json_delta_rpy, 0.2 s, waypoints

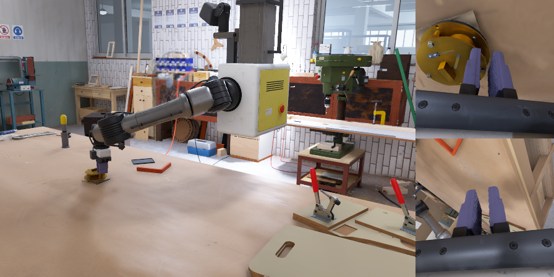R 489 -324 265, -7 60 -80, -34 -77 -54, 14. L 565 342 58, 0 1 -100, -94 35 0, 14. Base. Camera -712 1331 557, 56 -80 -22, -81 -58 1

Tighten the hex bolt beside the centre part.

{"right": {"position": {"x": 0.0, "y": 0.1, "z": 0.3}}, "left": {"position": {"x": -1.0, "y": 0.1, "z": 0.0}, "rotation": {"roll": 0.0, "pitch": 0.0, "yaw": -0.1}, "grip": 0.10}}
